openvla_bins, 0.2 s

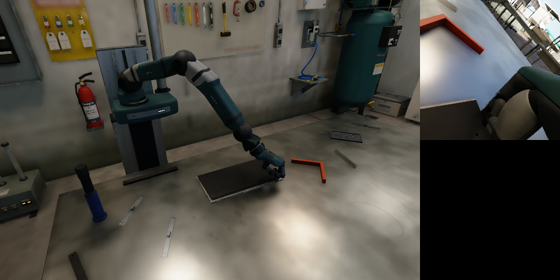R 270 158 923, 18 90 39, 85 6 -52, 0, tips 21 44 80, 17 50 125, 6 44 74. Base. Camera 600, -5 -88 -47

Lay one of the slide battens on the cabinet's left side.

118 119 147 128 123 125 0 128 128 128 128 126 127 128 128 128 128 128 128
